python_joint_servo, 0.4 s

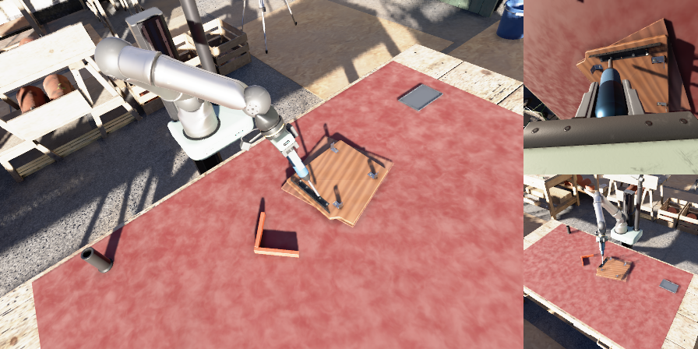R joints 54 39 81 112 -51 42 149, 562 95 172, 38 22 -90, -92 21 -34, 32. Torso joints 403. Base. Camera 1001 -228 808, -57 27 -77, 57 81 -15
arm.servo_j([0.941, 0.677, 1.417, 1.957, -0.887, 0.742, 2.593])
arm.gripper.move(0.032)
torso.move(0.403)
base.move(0.000, 0.000, 0.000)

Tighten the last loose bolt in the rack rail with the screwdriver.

arm.servo_j([0.850, 0.725, 1.473, 1.805, -0.823, 1.075, 2.280])
arm.gripper.move(0.001)
